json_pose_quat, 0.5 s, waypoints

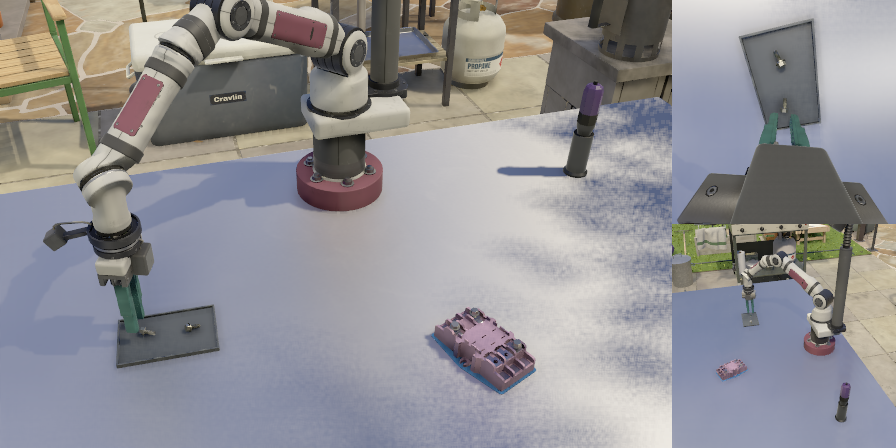R 309 -402 38, -1 -2 -100, 95 -32 0, 17. Camera 1089 -298 744, -78 21 -59, 27 96 -1
{"arm": {"position": [0.309, -0.402, 0.038], "rotation": [0.006, 0.813, 0.582, -0.012], "gripper": 0.017}}

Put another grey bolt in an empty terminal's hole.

{"arm": {"position": [0.308, -0.403, 0.024], "rotation": [0.009, 0.813, 0.582, -0.009]}}
